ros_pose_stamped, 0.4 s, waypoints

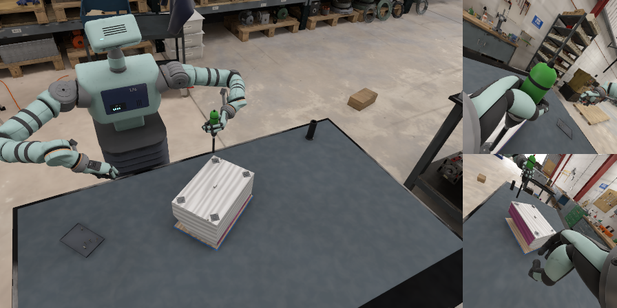R 468 -146 296, -16 15 -98, 43 90 6, 4, tips 15 27 90, 15 52 92, 5 36 62. L 393 247 353, -8 -98 -21, -100 7 7, 0, tips 12 -34 103, 17 -39 104, 4 -37 101. Base. Camera 1314 -112 1151, -64 34 -69, 42 90 5
right_pose: {position: {x: 0.4683, y: -0.1461, z: 0.2962}, orientation: {x: -0.218, y: -0.970, z: -0.054, w: 0.096}}
right_gripper: {position: 0.0045}
right_thumb: {thumb_x: 0.0147, thumb_y: 0.0268, thumb_z: 0.0904}
right_index: {index_x: 0.0149, index_y: 0.0516, index_z: 0.0915}
right_middle: {middle_x: 0.0053, middle_y: 0.0362, middle_z: 0.0619}
left_pose: {position: {x: 0.3928, y: 0.2469, z: 0.3527}, orientation: {x: 0.545, y: -0.553, z: 0.410, w: 0.478}}
left_gripper: {position: 0.0000}
left_thumb: {thumb_x: 0.0124, thumb_y: -0.0344, thumb_z: 0.1027}
left_index: {index_x: 0.0174, index_y: -0.0394, index_z: 0.1037}
left_middle: {middle_x: 0.0039, middle_y: -0.0372, middle_z: 0.1013}
base: {forward: 0.0000, left: 0.0000, turn_left: 0.000}

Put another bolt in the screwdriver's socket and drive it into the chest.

right_pose: {position: {x: 0.4685, y: -0.1460, z: 0.2958}, orientation: {x: -0.219, y: -0.970, z: -0.054, w: 0.097}}
right_gripper: {position: 0.0046}
right_thumb: {thumb_x: 0.0147, thumb_y: 0.0264, thumb_z: 0.0908}
right_index: {index_x: 0.0148, index_y: 0.0514, index_z: 0.0914}
right_middle: {middle_x: 0.0053, middle_y: 0.0363, middle_z: 0.0622}
left_pose: {position: {x: 0.3931, y: 0.2462, z: 0.3657}, orientation: {x: 0.545, y: -0.553, z: 0.410, w: 0.478}}
left_thumb: {thumb_x: 0.0187, thumb_y: -0.0538, thumb_z: 0.0942}
left_index: {index_x: 0.0154, index_y: -0.0194, index_z: 0.0920}
left_middle: {middle_x: 0.0040, middle_y: -0.0361, middle_z: 0.1007}
base: {forward: 0.0000, left: -0.0001, turn_left: 0.000}
